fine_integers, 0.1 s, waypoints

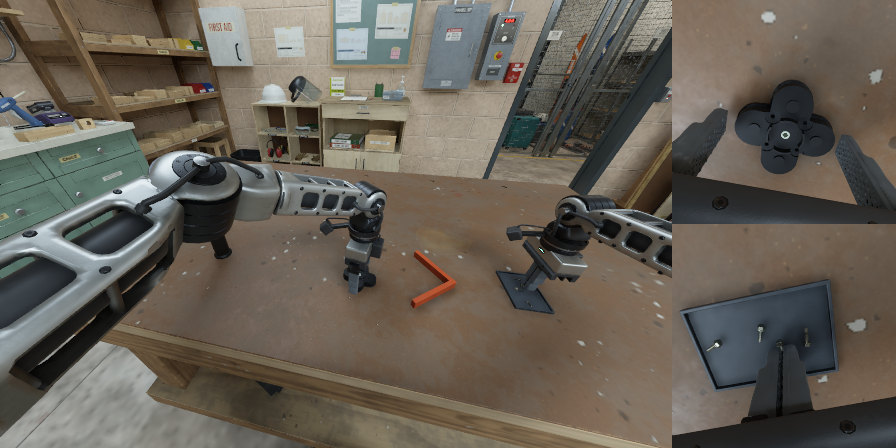R 526 -437 15, 0 0 -100, 100 -8 0, 2. L 521 -24 25, -1 0 -100, 95 -31 -1, 96. Base. Camera 128 7 448, 82 6 -57, 8 -100 0
52639,-43674,1539,-23071,-21315,-4,157,52101,-2434,2533,-25332,-18440,103,9619,0,0,0

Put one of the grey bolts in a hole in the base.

52654,-43806,3500,-23070,-21303,-22,0,52101,-2406,4783,-25435,-18304,84,9619,0,0,2
